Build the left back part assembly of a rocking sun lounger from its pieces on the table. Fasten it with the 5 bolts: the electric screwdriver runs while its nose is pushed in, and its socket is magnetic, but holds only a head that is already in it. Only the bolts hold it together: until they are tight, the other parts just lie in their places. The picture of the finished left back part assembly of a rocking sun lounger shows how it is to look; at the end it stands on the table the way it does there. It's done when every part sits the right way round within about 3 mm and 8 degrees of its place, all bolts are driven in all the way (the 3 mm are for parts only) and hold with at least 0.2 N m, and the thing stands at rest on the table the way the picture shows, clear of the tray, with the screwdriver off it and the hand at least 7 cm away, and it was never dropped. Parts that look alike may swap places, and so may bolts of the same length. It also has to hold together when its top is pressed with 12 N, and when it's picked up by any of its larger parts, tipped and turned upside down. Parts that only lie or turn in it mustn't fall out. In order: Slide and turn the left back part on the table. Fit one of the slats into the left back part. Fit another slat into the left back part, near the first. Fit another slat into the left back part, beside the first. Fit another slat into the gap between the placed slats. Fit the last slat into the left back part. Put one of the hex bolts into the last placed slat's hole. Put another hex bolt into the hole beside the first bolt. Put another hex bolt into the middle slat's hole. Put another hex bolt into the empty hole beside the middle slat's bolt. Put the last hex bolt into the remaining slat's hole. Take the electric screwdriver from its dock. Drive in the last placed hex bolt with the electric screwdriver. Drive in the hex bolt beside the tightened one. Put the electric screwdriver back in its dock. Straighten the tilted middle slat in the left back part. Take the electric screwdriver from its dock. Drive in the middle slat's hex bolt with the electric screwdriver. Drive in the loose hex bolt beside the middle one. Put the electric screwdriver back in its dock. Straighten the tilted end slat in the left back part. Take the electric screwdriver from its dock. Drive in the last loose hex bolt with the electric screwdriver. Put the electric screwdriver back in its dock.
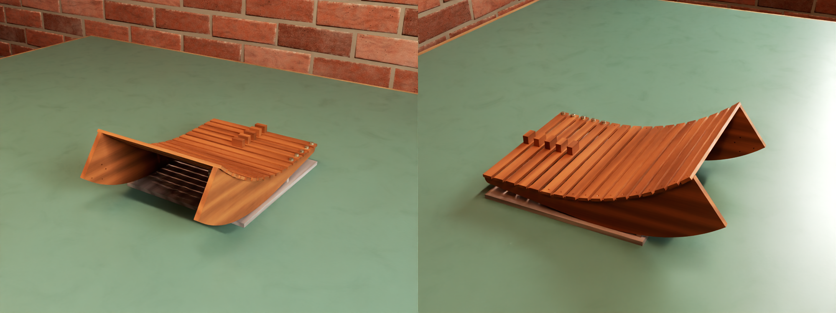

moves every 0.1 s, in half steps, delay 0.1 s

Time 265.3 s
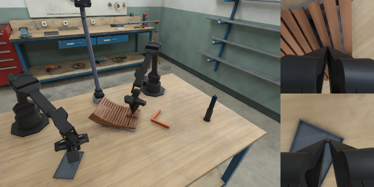C533 R422679384498597525591492540006 L492680459490597477590499456000

R603448559513440443500
R609450563511440437500
R611452564510440433500
R611454566508442430500
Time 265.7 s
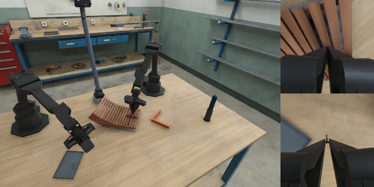C533 R436674394515592536566463566006 L492680459490597477590499456000

R609456563504446428500
R609456561500448426500
R607460561496452423500
R605466563495454421500
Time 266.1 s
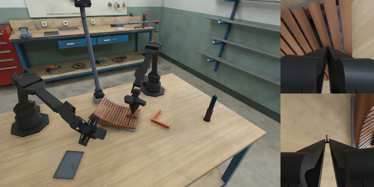C533 R450670404535581547525444579006 L492680459490597477590499456000

R603468563491456421500
R601472565488458423500
R599472565484462422500
R601468565481464420500
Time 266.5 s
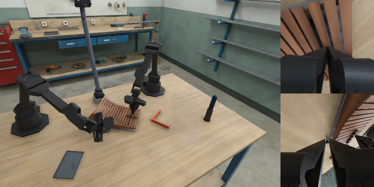C533 R465668414553565554481447583006 L492680459490597477590499456000

R603462563475468420500
R601460561473470419500
R599460561471474421500
R594462556472476425500
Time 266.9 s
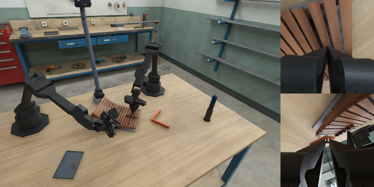C533 R477667422565550557451470582006 L492680459490597477590499456000

R572478546479484444500
R549496532487492463500
R529500518
hold
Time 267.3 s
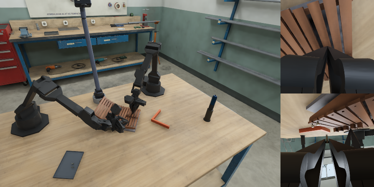C533 R486669430572538559438495578006 L492680459490597477590499456000

R512482503
hold
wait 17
R508480501
R508490495501500494500
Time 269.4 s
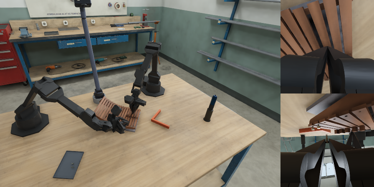C533 R487669430572537559439495579006 L491680459490597477590499456000

R509498489501502494500
R509498487
R511492485501504494500
R511488485
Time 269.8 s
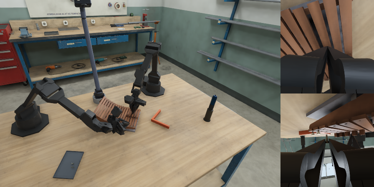C533 R487673430572537559439494579006 L491680459490597477590499456000

R511484487501502494500
R511482489
R509480491
R509480491
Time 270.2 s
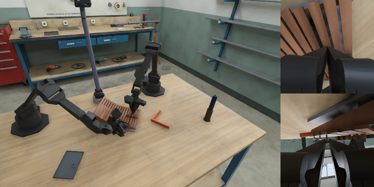C533 R487674429572537559439494579006 L491680459490597477590499456000

R507482491499502494500
R505486490498502496500
R503488490
hold
hold
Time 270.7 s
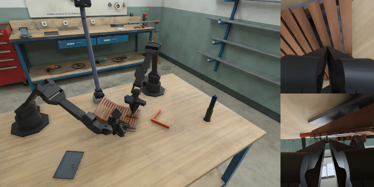C533 R487675429572536559439494579006 L491680459490597477590499456000

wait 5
R503486490 L498492496
R505482490 L495476492496500502500
R507478489500502496500 L489458487492500503500
R507480489 L481448488
R505482490 L471440488490500505500
R503482490 L461440491
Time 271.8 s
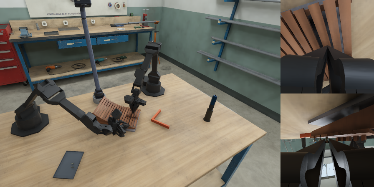C533 R487675429572537559439494579006 L492679459491597477590498456000

R503482490 L460446493
R503484490500502496500 L466454493
R503486492
R503488492
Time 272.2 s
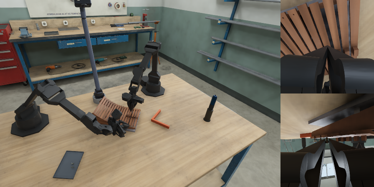C533 R487675429572536558439494579006 L487675460490597477590499456000

R503492492
R501494492500502498500
R501494492498502498500 L489468487
hold
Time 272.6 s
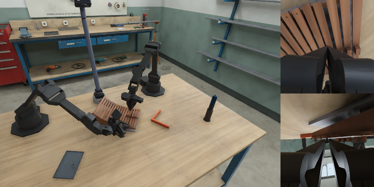C533 R487676429573536558439494579006 L487675460490597477590498456000

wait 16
R499494494498500500500
R501492494
R502480500498500496500
R503468506497498494500
R503464508497498492500
hold
hold
R503464510
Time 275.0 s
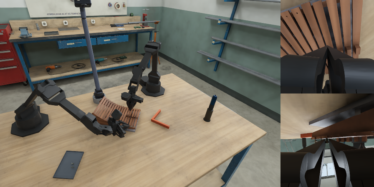C533 R487676429573536558439494579006 L487675460490597476590498456000

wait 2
R503466510
R501468510
R501478506498500496500
R502490500498500498500
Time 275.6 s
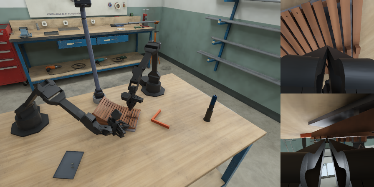C533 R487676429573536558440494580006 L487674460490597476590498456000

R502492500
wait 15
R502484502498500496500
R504472504497500494500
R503468506
hold
R501468508
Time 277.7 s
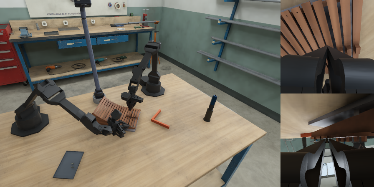C533 R487676429574535558440495580006 L487674460490597476590498456000

R501468510499498494500
R501476506
R502488500500498496500
R500492498500500498500
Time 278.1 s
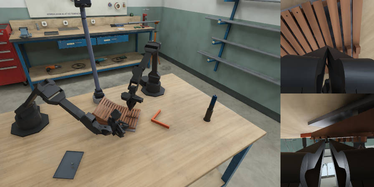C533 R487676429574535558440495580006 L487674460490597476590498456000

hold
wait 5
R502488498500500496500
R504478496499500494514
R506474497499500494508
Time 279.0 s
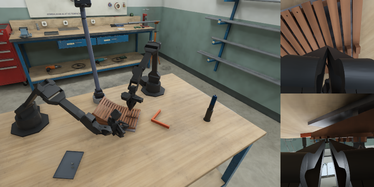C533 R487676429574535558440495580006 L486674460490597476590498456000

hold
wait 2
R504460494
R501438490
R497420488499502492500
